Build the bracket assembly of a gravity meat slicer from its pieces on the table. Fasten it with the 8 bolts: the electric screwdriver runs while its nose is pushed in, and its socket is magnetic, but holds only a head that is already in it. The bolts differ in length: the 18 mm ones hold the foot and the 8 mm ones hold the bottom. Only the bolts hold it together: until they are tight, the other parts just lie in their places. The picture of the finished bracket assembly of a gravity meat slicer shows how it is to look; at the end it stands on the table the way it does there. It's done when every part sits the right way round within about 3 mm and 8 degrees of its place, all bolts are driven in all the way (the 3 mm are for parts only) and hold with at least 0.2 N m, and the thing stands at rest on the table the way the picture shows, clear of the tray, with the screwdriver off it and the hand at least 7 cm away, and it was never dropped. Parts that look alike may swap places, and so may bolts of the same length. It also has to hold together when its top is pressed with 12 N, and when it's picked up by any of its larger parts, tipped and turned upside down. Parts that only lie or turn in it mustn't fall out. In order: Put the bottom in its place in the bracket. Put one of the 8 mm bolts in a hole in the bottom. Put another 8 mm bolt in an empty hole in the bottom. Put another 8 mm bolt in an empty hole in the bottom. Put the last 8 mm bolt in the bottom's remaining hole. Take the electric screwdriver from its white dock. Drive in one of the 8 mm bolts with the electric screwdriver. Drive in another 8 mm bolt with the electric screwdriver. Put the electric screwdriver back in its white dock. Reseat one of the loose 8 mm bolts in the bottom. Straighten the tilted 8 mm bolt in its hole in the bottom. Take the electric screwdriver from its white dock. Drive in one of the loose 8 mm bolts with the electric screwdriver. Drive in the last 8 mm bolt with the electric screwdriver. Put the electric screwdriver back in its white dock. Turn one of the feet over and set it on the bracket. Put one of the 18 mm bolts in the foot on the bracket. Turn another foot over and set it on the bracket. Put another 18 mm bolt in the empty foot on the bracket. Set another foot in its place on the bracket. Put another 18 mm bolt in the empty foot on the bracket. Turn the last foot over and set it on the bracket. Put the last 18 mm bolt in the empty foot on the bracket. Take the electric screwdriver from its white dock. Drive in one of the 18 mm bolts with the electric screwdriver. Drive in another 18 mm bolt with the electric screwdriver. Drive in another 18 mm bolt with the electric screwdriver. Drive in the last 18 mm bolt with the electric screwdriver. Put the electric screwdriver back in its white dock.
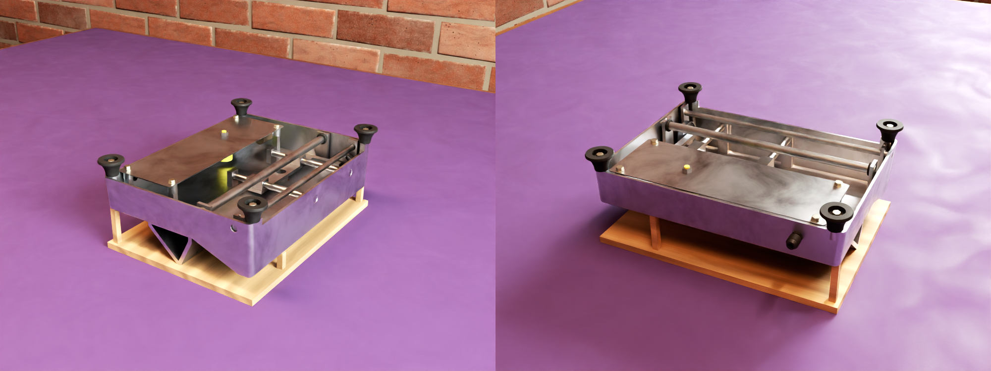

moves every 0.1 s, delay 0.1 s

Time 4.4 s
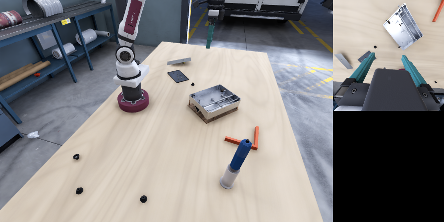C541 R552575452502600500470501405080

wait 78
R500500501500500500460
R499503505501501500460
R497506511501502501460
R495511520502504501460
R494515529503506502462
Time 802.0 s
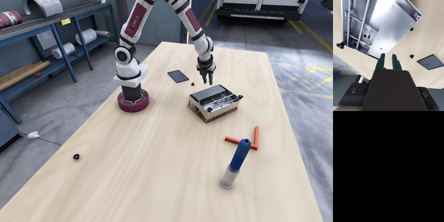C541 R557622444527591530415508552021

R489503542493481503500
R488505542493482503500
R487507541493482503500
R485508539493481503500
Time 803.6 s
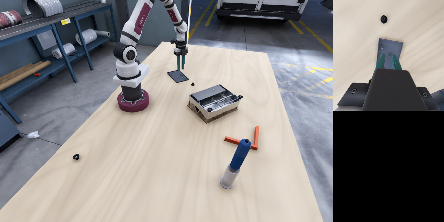C541 R524635503507600495414503449021

R489521510497493500500
R495519504
R498515501501499501500
R499511500501499500500
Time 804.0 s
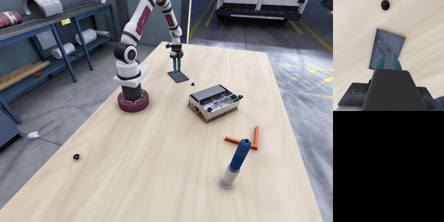C541 R519644507507599491419501441021

R500507500
R500505500
R500504500
R499503500
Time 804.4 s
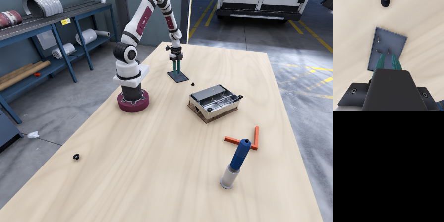C541 R519646507508599492419501441021

R499502500
R500502500
hold
R500501500
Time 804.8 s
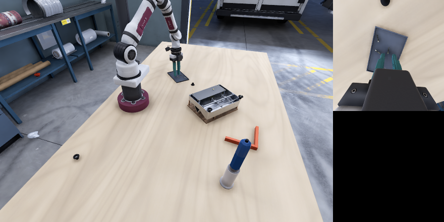C541 R519647507508599492419501441021

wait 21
R500500500500500500494
R501500500500503500500
R502501500500506500500
R502502500500507500495
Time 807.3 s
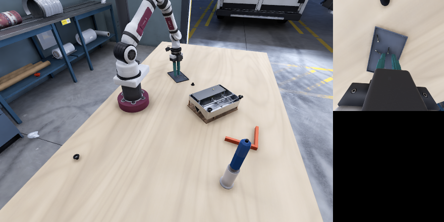C541 R519647507508599492418501442015

R502503500500505500500
R501503500500503500500
R500503500
R500503500
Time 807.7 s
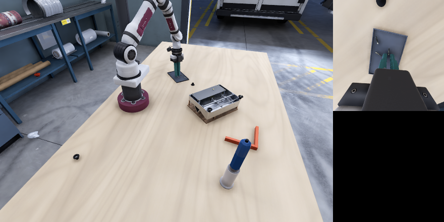C541 R520648507507599491414501449009

hold
hold
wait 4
R500500501
hold
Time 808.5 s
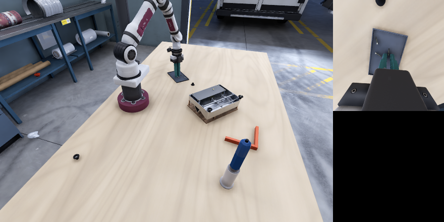C541 R520649507507599491414501449009

R500501501
hold
R500501500
R500501500
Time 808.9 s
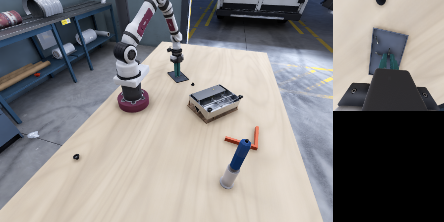C541 R520649507507599491414501449009

hold
R500501500
hold
hold
hold
hold
hold
hold
R500501500
hold
hold
hold
hold
hold
hold
R500500500
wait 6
R500500500500500500497
hold
hold
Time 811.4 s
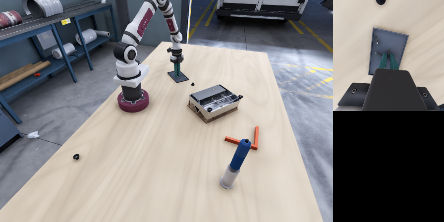C541 R520650507507599491414501449007

hold
hold
R500498500500500500497
R500494500
R500492500
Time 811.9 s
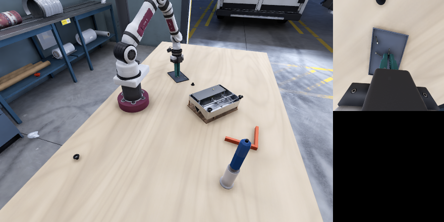C541 R520649507507599491414501449006

R500491500500500500504
R500491500
R500491500
R500494500
